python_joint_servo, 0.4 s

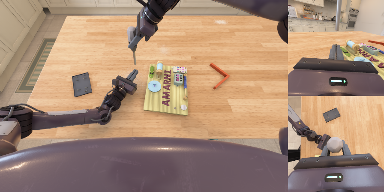R joints 102 22 -98 78 -56 29 67, 567 51 269, 0 58 -81, 100 0 0, 34. L joints 40 39 -99 89 52 -6 -127, 558 47 80, 87 -50 1, -50 -87 0, 3. Torso joints 706. Base. Head 0 62. Camera 121 1 637, 47 0 -89, 0 -100 0
right.servo_j([1.779, 0.390, -1.705, 1.369, -0.976, 0.501, 1.174])
right.gripper.move(0.034)
left.servo_j([0.695, 0.676, -1.737, 1.559, 0.908, -0.106, -2.212])
left.gripper.move(0.003)
torso.move(0.706)
base.move(0.000, 0.000, 0.000)
head.move(-0.001, 1.082)

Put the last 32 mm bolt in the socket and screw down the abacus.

right.servo_j([1.739, 0.399, -1.715, 1.377, -0.951, 0.473, 1.157])
right.gripper.move(0.000)
left.gripper.move(0.005)
head.move(0.000, 1.080)
